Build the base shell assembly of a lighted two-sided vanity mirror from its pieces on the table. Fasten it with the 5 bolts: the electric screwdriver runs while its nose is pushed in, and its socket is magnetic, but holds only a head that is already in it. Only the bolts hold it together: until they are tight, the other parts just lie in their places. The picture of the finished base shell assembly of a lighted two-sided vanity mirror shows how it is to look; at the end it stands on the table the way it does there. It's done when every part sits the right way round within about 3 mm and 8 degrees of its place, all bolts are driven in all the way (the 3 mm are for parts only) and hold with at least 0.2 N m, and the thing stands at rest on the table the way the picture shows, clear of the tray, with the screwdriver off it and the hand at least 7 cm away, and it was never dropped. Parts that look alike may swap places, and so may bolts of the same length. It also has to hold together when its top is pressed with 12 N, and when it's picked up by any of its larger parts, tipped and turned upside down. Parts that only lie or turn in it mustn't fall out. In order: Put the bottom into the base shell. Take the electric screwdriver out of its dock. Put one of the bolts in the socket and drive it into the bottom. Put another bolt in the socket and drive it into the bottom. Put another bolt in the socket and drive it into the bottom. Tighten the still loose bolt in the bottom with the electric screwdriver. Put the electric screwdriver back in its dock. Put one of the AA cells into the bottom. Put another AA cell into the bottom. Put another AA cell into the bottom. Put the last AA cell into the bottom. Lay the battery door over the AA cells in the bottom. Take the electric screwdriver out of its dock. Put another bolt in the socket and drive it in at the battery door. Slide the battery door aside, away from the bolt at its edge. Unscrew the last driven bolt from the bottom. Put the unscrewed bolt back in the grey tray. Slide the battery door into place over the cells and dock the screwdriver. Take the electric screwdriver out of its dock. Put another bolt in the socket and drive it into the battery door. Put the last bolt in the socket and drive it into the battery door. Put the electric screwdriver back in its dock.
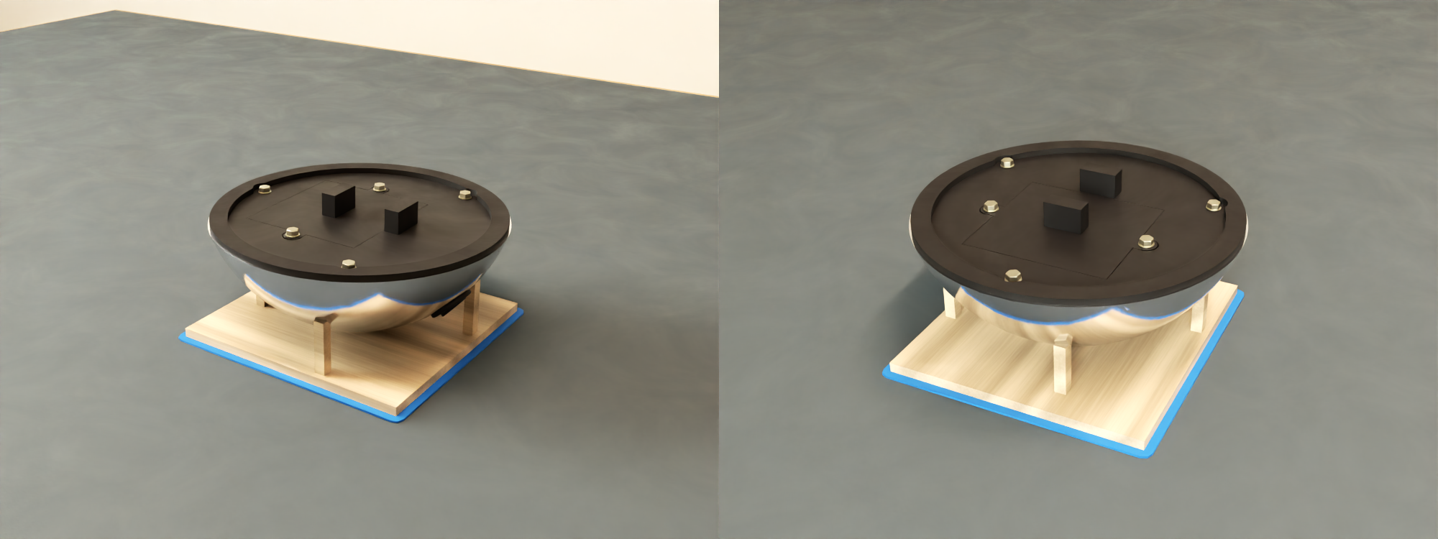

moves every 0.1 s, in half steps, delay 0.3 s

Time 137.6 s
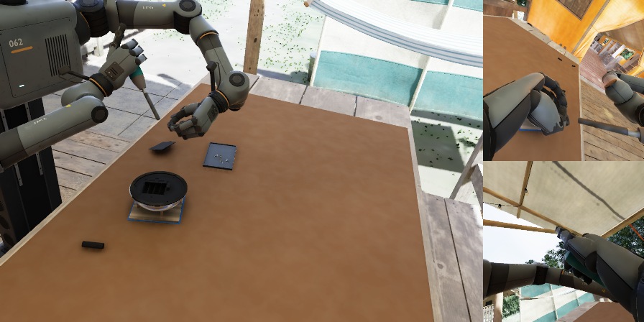C534 R434592513522503598565425488000t572593578i524541588m506534580r488531575e356626401 L459629476410542492484484598000t517462607i525447609m506455565r487458558e461582574

L484504508500500500500
L486504507
hold
L496500501
hold
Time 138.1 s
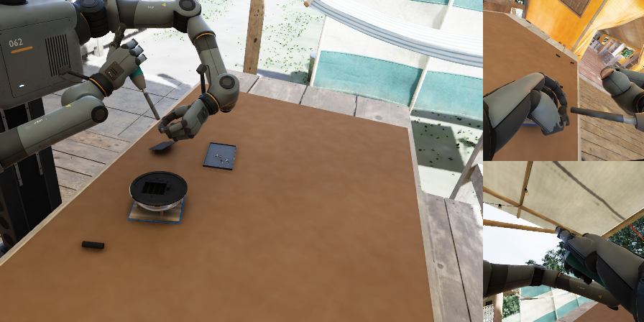C534 R434592513522503598565425488000t572593578i524541588m506534580r488531575e356626401 L454631478410543493485484598000t517462607i525447609m506455565r487458558e460582577

hold
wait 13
L502498499507500508500
L503498501516502515500
L503500501520502520500
L503500501520502520500
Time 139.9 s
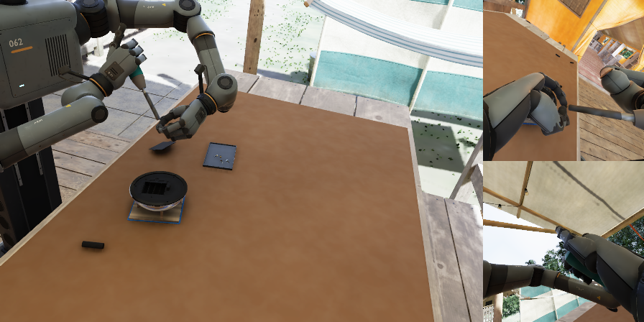C534 R434592513522503598565425488000t572593578i524541588m506534580r488531575e356626401 L453632478410543493485484598000t517462607i525447609m506455565r487458558e460582578

L501498502514502514500
hold
L498498501
L498496501
L498498501
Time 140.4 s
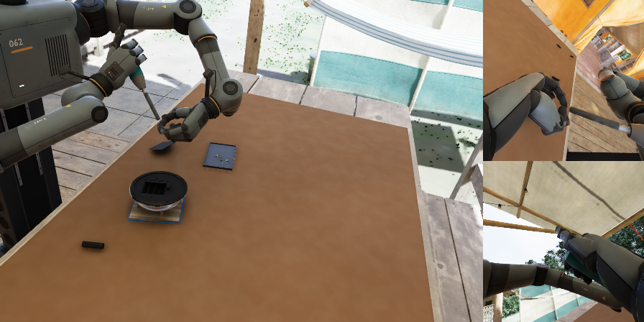C534 R434592513522503598565425488000t572593578i524541588m506534580r488531575e356626401 L454630479404528500490467594000t517462607i525447609m506455565r487458558e462583573

hold
L498498501
hold
L498498501
hold
